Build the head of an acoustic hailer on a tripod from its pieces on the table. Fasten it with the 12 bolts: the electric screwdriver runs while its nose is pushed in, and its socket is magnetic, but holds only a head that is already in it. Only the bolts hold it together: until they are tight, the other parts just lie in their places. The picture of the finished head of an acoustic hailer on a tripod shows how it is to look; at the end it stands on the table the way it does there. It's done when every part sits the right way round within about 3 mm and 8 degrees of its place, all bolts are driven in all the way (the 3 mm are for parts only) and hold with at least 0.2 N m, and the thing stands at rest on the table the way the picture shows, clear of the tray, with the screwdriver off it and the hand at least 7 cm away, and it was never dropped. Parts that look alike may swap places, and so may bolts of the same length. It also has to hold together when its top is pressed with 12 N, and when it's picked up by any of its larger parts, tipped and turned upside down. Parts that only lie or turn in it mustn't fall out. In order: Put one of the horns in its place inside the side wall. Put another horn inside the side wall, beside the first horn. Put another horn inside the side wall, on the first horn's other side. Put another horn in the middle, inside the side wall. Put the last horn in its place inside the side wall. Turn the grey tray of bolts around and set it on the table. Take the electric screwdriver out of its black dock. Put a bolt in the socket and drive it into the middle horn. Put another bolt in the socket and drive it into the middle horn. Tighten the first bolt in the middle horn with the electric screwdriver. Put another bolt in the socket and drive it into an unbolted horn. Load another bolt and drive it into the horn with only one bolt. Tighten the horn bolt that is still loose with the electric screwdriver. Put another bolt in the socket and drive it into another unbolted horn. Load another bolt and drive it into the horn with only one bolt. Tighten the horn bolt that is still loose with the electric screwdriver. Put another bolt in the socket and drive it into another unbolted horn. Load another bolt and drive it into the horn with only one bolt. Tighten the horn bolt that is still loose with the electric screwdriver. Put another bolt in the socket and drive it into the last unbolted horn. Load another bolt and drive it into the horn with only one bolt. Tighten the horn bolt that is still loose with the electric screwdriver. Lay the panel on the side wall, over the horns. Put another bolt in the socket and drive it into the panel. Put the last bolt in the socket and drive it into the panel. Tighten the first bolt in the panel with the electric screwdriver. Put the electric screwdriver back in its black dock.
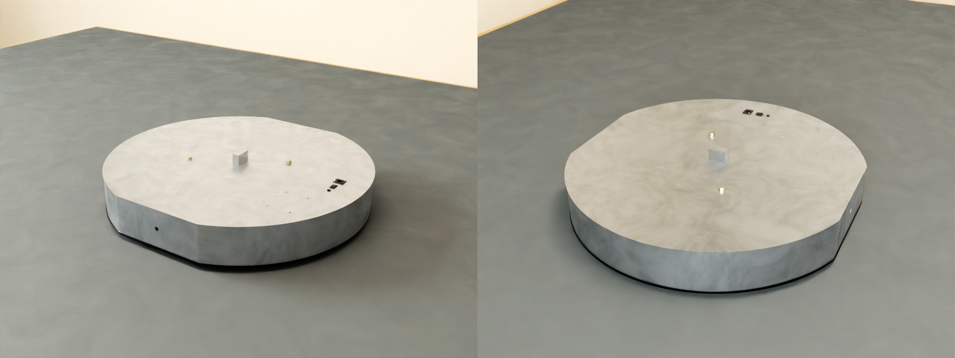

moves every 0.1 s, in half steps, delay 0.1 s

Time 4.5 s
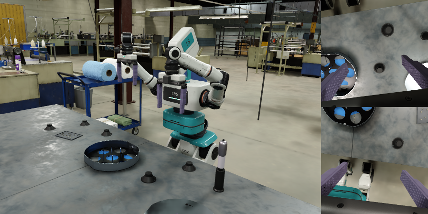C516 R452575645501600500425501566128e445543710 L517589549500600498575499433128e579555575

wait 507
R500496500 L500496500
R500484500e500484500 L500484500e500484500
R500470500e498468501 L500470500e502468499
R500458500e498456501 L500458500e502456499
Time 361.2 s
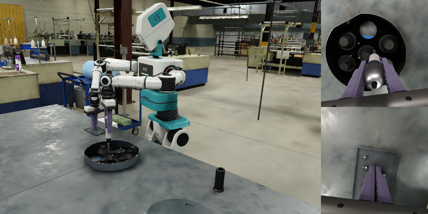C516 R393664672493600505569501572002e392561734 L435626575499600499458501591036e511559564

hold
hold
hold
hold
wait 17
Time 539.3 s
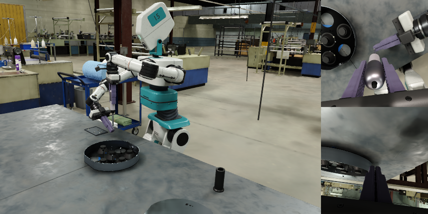C516 R434647626561555442568502573002e401597738 L432604626499600500458500591036e489546575

L500512500
L500506500500502500500
L499500498500506500500
R500498500 L498500497500512500500
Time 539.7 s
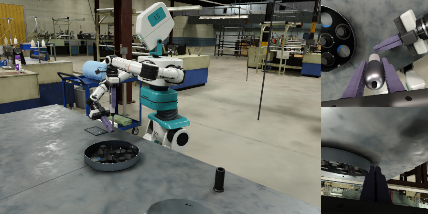C516 R434647626560555443568502573002e401597738 L432606625499600500459499591036e489547575

L503500501500514500500
L505500504498514501500
L500500504498514501500
L497500502500514500500
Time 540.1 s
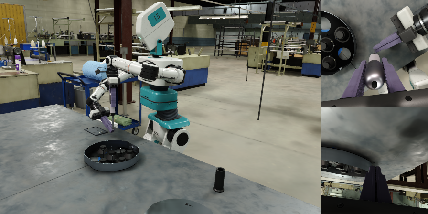C516 R434647626560555443568502573002e401597738 L432606626499600499469500595036e489547575

L499500498502512499500
L503500498500512500500
L505500501500514500500
L503500505500514500500
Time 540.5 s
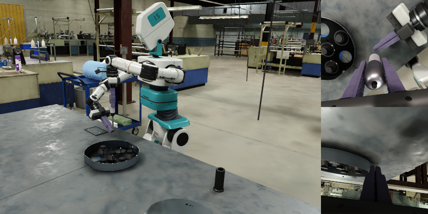C516 R434647626560555443568502573002e401597738 L432606626499600500478500598036e489547574

L497500502500514500500
L495500499500514500500
L500500496500512500500
R501498502 L505500497501520502500
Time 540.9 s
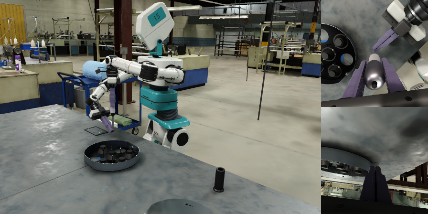C516 R433647626560555442568502573002e401597738 L432606626500600500489500599036e489548575

L504500500500544500500
L499500503498564501500
L498502501497574499500
L500502500500578500500
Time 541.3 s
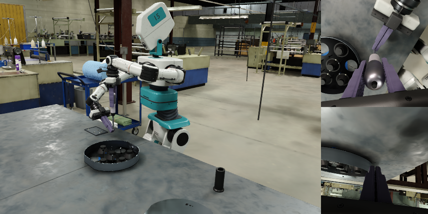C516 R433647626560555443568502573002e401597738 L433606626499600500526500597036e489549574

L502502499500578500500
L503500501498578501500e498500501
L501498502500578500500
L501498502500576500500
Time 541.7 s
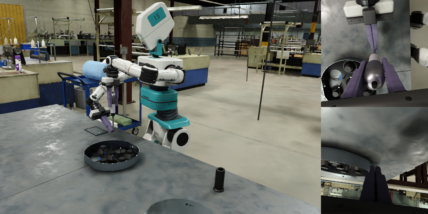C516 R433646626561555442568502573001e401597738 L434607626499600500580501560036e489550574

L500500500500574500500
L500498500500560500500
L498498501500518500500
L498500501500484500500
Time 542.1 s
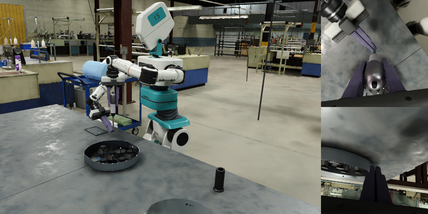C516 R433646626560555442568502573002e401597738 L434607626499600500597501524036e488552574

L500500500500484500500
L500498500500494500500
hold
hold
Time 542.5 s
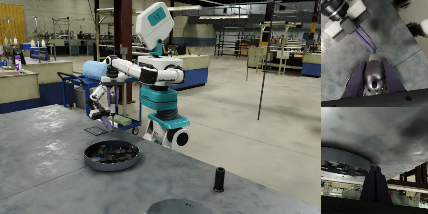C516 R433646626561555442568502573002e401597738 L434607626499600500595501533036e488552574

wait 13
R500500500500500500520
hold
hold
hold
hold
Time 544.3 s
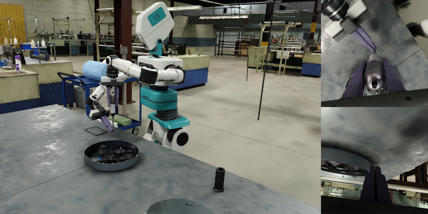C516 R433646626561555442568502573022e401597738 L434607626499600500595501533036e488552574

hold
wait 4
L500496500
R498500504 L500492500
R490502511501500502500 L499486494
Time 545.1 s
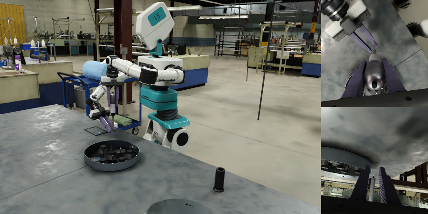C516 R433646627561555442568502573022e401597738 L434606626499600500595501533036e488551574

R481502518502500503500 L499482482
R472502528508500509500 L497482464
R464502542518500519500 L497484444
R453506558529500529500 L497488425
